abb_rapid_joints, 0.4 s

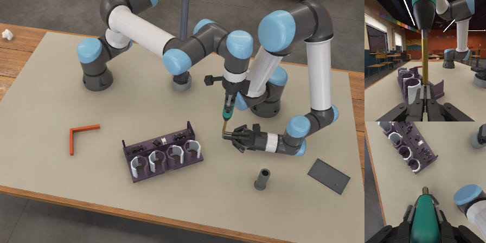R joints 55 32 50 83 89 -30, 361 245 1096, -1 1 -100, -100 8 1, 36. L joints -41 13 139 62 41 0, 359 264 893, 0 -100 0, -100 0 -1, 2. Camera 1122 219 2011, -58 -11 -81, -19 98 0
T_ROB_R: MoveAbsJ [54.9,32.0,50.4,83.1,89.4,-30.4], vmax, fine, tool0;
T_ROB_R: g_MoveTo 35.7;
T_ROB_L: MoveAbsJ [-41.2,12.6,138.8,61.6,41.0,-0.1], vmax, fine, tool0;
T_ROB_L: g_MoveTo 2.1;

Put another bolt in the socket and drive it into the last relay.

T_ROB_R: MoveAbsJ [55.0,32.1,50.6,83.6,89.3,-30.4], vmax, fine, tool0;
T_ROB_R: g_MoveTo 26.3;
T_ROB_L: g_MoveTo 0.0;
